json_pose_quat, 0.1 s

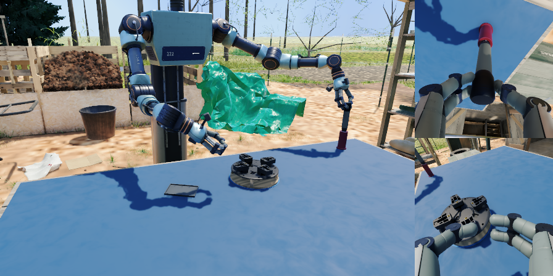R 640 -79 924, 42 76 -50, 84 -53 -11, 16, tips 0 -17 129, 12 16 131, -12 16 131. L 575 686 984, 47 0 -88, -3 100 -2, 26, tips 0 22 145, 12 -21 146, -12 -21 146. Base. Camera 1463 -621 1289, -83 47 -32, 49 87 0
{"right": {"position": [0.640, -0.079, 0.924], "rotation": [0.282, -0.771, -0.392, -0.415], "gripper": 0.016, "thumb": [0.000, -0.017, 0.129], "index": [0.012, 0.016, 0.131], "middle": [-0.012, 0.016, 0.131]}, "left": {"position": [0.575, 0.686, 0.984], "rotation": [0.241, -0.015, 0.970, -0.004], "gripper": 0.026, "thumb": [0.000, 0.022, 0.145], "index": [0.012, -0.021, 0.146], "middle": [-0.012, -0.021, 0.146]}, "base": [0.000, 0.000, 0.000]}

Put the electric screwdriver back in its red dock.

{"right": {"position": [0.640, -0.080, 0.924], "rotation": [0.282, -0.771, -0.391, -0.416]}, "left": {"position": [0.574, 0.686, 0.980], "rotation": [0.242, -0.016, 0.970, -0.004], "gripper": 0.011, "thumb": [0.000, 0.001, 0.136], "index": [0.012, -0.004, 0.140], "middle": [-0.012, -0.004, 0.140]}}
